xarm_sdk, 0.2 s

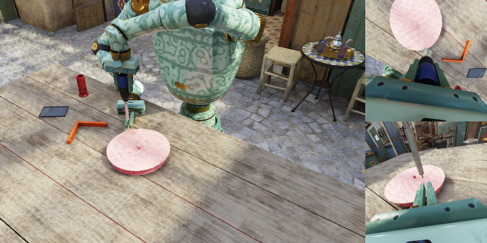R 419 -68 64, 81 56 -19, 57 -82 0, 6. L 425 -61 238, 1 0 -100, 40 -92 0, 37. Base. Camera 1137 678 836, -67 -45 -60, -57 82 1
right.set_servo_cartesian([418.5, -68.1, 64.2, 178.6, -79.0, 36.2])
right.set_gripper_position(44)
left.set_servo_cartesian([425.3, -60.8, 238.4, 179.8, -0.6, 23.4])
left.set_gripper_position(283)
base.move(0.0, 0.0, 0.0)

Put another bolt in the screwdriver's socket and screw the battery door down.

right.set_servo_cartesian([418.4, -68.1, 64.3, 178.5, -79.0, 36.2])
right.set_gripper_position(61)
left.set_servo_cartesian([425.6, -61.2, 241.3, 179.9, -0.6, 23.5])
left.set_gripper_position(0)
